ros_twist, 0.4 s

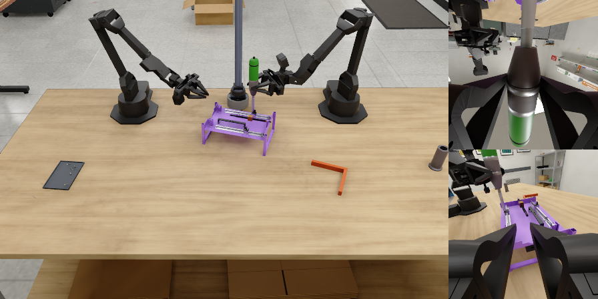R 176 -139 154, 47 85 -24, 87 -49 -4, 18. L 207 47 217, 33 -94 3, 94 33 0, 36. Camera 1519 -42 956, -78 -1 -63, -1 100 -1

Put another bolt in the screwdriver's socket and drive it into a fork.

right_twist: {linear: {x: 0.090, y: -0.010, z: 0.014}, angular: {x: 0.25, y: 0.34, z: -0.44}}
right_gripper: {position: 0.013}
left_twist: {linear: {x: -0.001, y: -0.002, z: -0.004}, angular: {x: -0.01, y: -0.01, z: 0.00}}
left_gripper: {position: 0.026}
